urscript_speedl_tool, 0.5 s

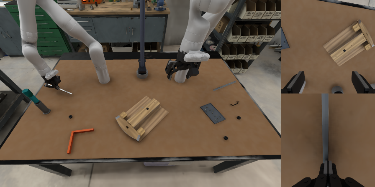R -647 715 677, 1 100 0, -41 0 -91, 0. L 183 404 451, -5 100 2, -99 -5 -15, 85. Camera 772, 0 76 65, 100 0 0

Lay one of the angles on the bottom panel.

speedl(in_tool([0.195, 0.010, -0.060, -0.06, 0.15, -0.59]), a=5) # right
rq_move(255) # right
speedl(in_tool([0.016, 0.114, 0.080, -0.28, -0.32, -0.96]), a=5) # left
rq_move(198) # left
